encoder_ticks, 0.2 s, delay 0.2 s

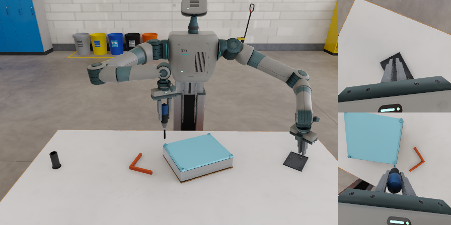R joints 82 43 -83 131 -93 96 65, 455 -173 254, -1 -1 -100, 39 -92 0, 37. L joints 39 65 -55 90 59 -93 143, 488 597 47, -17 27 -95, 85 52 -1, 10. Torso joints 771. Base. Camera 1648 -142 896, -89 0 -46, 0 100 -1
2983,2533,1109,3533,992,3137,2784,37,2490,2787,1423,3077,2721,995,3679,10,771,0,0,2048

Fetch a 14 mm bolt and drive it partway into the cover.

2978,2534,1107,3534,987,3135,2788,1,2485,2783,1420,3070,2713,1004,3678,10,771,0,0,2048
